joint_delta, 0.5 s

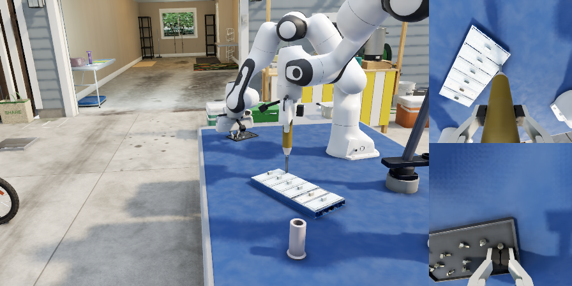R joints -15 34 -14 127 22 21 -156, 519 -637 775, 0 0 -100, 95 31 0, 2. L joints 30 16 27 119 -10 47 39, 381 -125 966, -1 0 -100, -41 -91 1, 35. Camera 710 1047 1322, -5 -94 -33, -100 6 -3

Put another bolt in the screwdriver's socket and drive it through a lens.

R505458487510484537510502 L494475506496516522488490
